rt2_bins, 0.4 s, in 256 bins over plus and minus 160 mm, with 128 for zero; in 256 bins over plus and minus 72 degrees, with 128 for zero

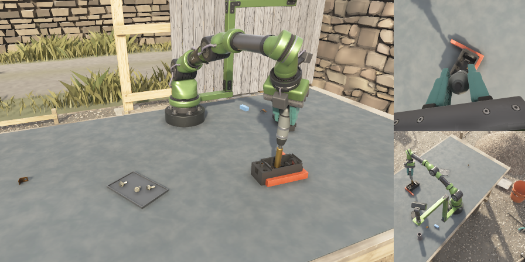R 525 96 195, -31 37 -88, 82 57 -5, 31. Camera 1104 -386 493, -84 33 -43, 37 93 -1

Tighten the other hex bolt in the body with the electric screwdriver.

0 128 128 123 128 128 128 254
